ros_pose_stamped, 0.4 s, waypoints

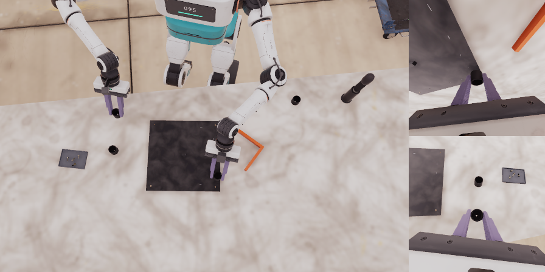R 570 -225 86, 44 1 -90, 4 -100 1, 35. L 728 250 50, 56 1 -83, -1 100 0, 35. Base. Camera 927 249 1375, -26 -7 -96, -23 97 -1
right_pose: {position: {x: 0.5702, y: -0.2246, z: 0.0859}, orientation: {x: -0.974, y: -0.022, z: -0.225, w: 0.000}}
right_gripper: {position: 0.0347}
left_pose: {position: {x: 0.7276, y: 0.2497, z: 0.0501}, orientation: {x: -0.007, y: 0.957, z: 0.002, w: 0.291}}
left_gripper: {position: 0.0346}
base: {forward: 0.0000, left: 0.0000, turn_left: 0.000}

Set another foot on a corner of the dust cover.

right_pose: {position: {x: 0.5405, y: -0.0970, z: 0.0784}, orientation: {x: -0.965, y: -0.138, z: -0.221, w: 0.032}}
right_gripper: {position: 0.0269}
left_pose: {position: {x: 0.7276, y: 0.2495, z: 0.0503}, orientation: {x: -0.007, y: 0.957, z: 0.002, w: 0.291}}
left_gripper: {position: 0.0267}
base: {forward: 0.0000, left: 0.0001, turn_left: 0.000}
